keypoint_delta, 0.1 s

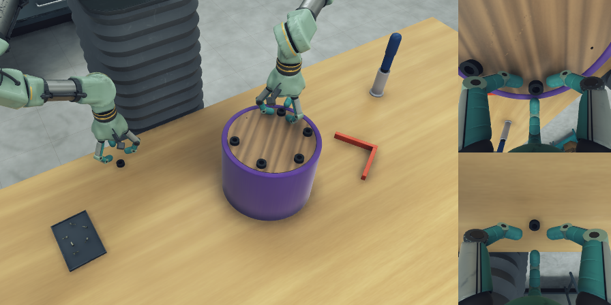R -318 919 787, 0 100 0, -100 0 -1, 43, tips 0 -30 133, 26 15 133, -25 15 133. L 144 782 810, 0 100 0, -100 0 -1, 42, tips 0 29 133, 25 -14 132, -25 -15 133. Base. Camera 973, 0 76 65, 100 0 0

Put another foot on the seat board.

R500515500504500501495500501t500500500i499500500m501500499 L501488501495500500504501500t500500500i500500500m497499501 B500500500
